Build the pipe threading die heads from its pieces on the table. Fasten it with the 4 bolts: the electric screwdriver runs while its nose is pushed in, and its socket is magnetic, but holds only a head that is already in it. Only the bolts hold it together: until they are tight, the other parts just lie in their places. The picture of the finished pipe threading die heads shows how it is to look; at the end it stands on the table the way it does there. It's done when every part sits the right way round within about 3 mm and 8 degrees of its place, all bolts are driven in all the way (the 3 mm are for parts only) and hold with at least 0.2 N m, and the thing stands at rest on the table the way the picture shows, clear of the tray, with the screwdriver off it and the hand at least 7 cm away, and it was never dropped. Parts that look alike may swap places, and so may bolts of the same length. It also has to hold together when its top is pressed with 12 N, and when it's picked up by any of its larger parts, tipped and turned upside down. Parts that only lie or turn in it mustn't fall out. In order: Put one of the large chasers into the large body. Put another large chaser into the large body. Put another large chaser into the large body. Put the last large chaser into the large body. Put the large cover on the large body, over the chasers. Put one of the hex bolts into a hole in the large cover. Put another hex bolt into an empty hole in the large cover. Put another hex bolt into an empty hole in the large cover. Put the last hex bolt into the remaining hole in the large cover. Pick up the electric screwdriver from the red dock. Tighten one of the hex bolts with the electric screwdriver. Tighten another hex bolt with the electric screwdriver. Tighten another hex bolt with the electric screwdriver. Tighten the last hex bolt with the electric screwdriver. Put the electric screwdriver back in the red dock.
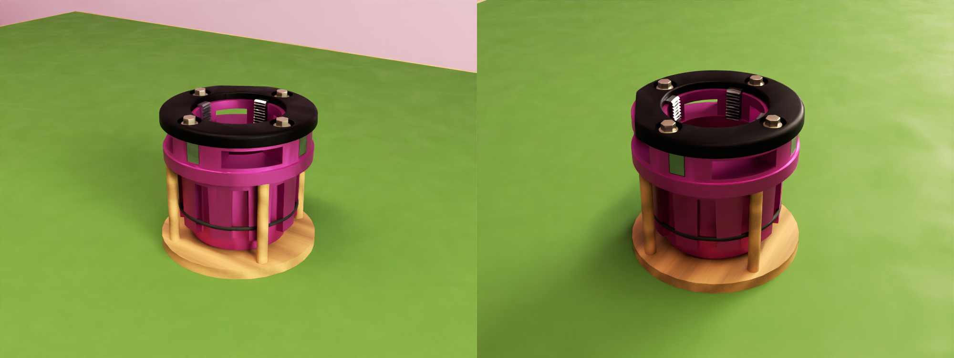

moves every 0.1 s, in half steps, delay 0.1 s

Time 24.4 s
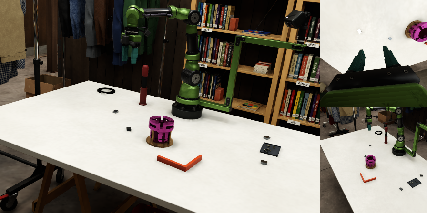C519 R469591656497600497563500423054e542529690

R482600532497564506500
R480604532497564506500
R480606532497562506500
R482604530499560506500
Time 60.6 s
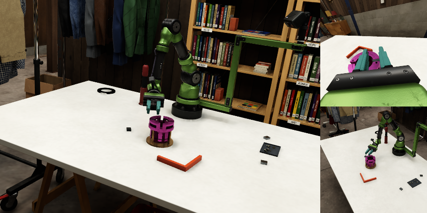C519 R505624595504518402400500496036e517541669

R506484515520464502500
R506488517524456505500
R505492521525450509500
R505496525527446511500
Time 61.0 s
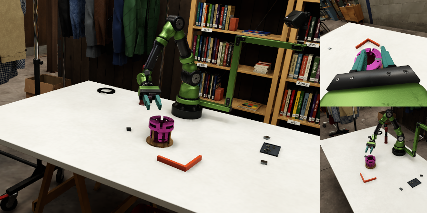C519 R506621599531533411406500467041e522537675

R505496527527444513500
R503498529524444517500
R500498530524442521500
R499498528521440523500
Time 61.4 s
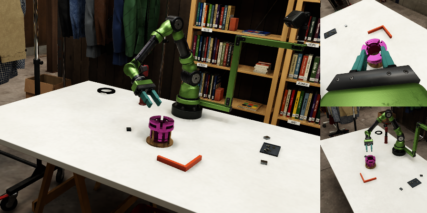C519 R506620605558553438427499432041e520538674

R499498528519440525500
R494500530515440528500
R492502529512440530500
R489504527510440530500
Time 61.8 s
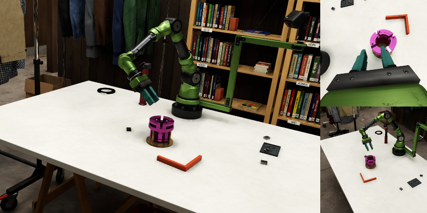C519 R505620611564574479470499405041e518540669

R487502525506440531500
R485502524502440532500
R483504520498440532500
R484504518494440532500
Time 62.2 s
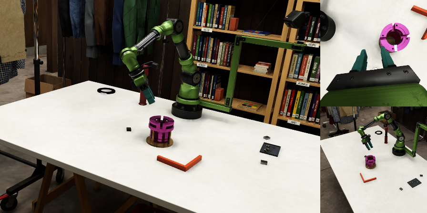C519 R502620616548588507515499401041e521540667

R482504516492440531500
R482506512488440529500
R481506510485440526500
R479506507481440526500
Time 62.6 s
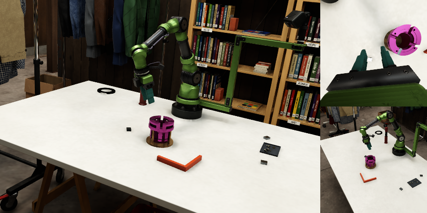C519 R498621619525596515553499415041e525537669

R479506505479440524500
R482508502477442521500
R482508500476440517500
R484508498476438511500
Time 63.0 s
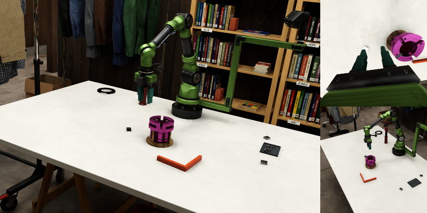C519 R494623620503600504585500447041e531533675

R482510500479438507500
R482514498483436504500
R482514498488436502500
R484516500492434501500
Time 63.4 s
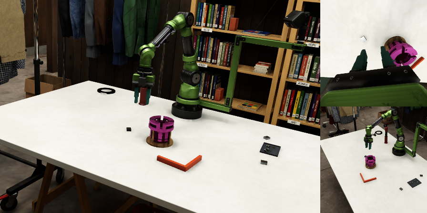C519 R490625619500599490600500493041e533532679

R486518500494432499500
R484520500496432500500
R482522500498434500500
R480524500500434500500
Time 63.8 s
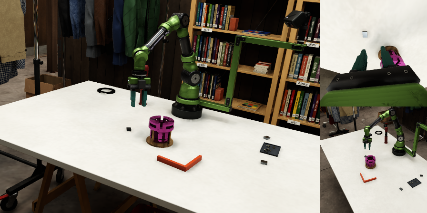C519 R487630619506599487591500542041e527534679

R482524500500434500500
R480524500500436500500
R478524499500438500500e454524496
R478526499500440500500
